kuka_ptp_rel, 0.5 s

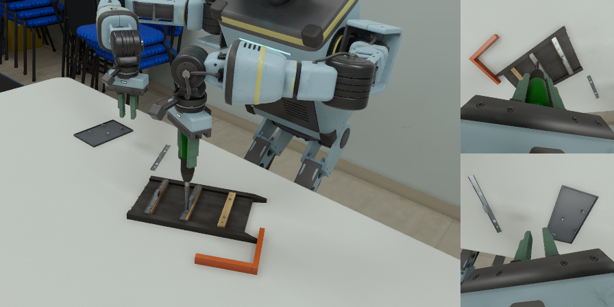R joints 121 61 -95 124 -93 86 -146, 428 -273 848, 0 0 -100, 47 -88 0, 22. L joints 130 22 -95 81 98 -90 39, 577 100 924, 0 0 -100, -33 -95 0, 31. Torso joints 351. Base. Camera 1243 707 1461, -70 -51 -50, -63 77 8

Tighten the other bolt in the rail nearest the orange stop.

L: GRIP(0.0)
